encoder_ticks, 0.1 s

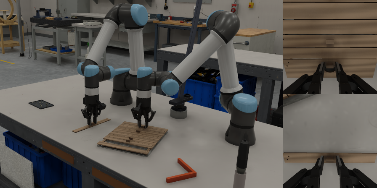R joints 5 10 132 142 89 -86, 459 -247 32, 0 0 -100, 100 3 0, 32. L joints 42 15 121 136 89 61, 325 -1 46, -1 0 -100, 33 -94 0, 28. Camera 1555 1042 698, -72 -62 -29, -66 75 3
2107,2160,3553,3663,3066,1067,32,2525,2222,3429,3593,3066,2743,28

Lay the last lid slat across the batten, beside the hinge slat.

2109,2161,3551,3661,3068,1071,32,2525,2222,3429,3593,3066,2743,28
